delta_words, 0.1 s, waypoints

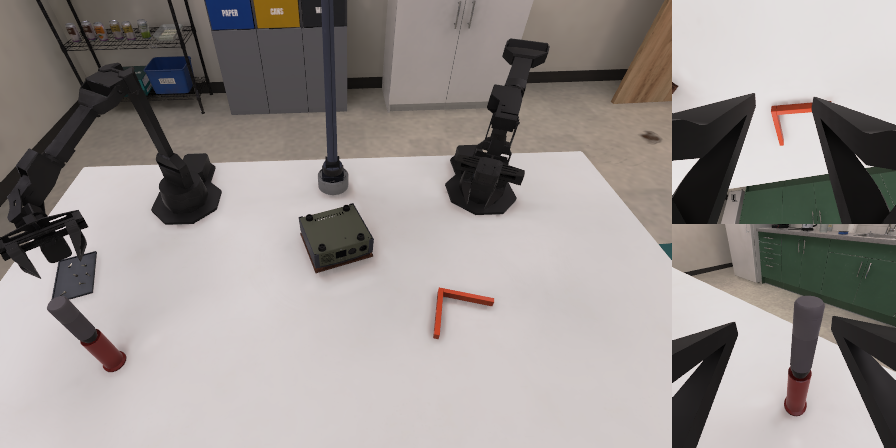R -543 560 450, 64 18 -75, -75 -8 -66, 66. L 327 627 677, -11 97 -22, 90 1 -43, 40. Camera 810, -2 71 70, 100 2 0

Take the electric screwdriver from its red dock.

R left 23 up 1 near 7 cw 6 tipright 6 L up 1 near 1 tipaway 0
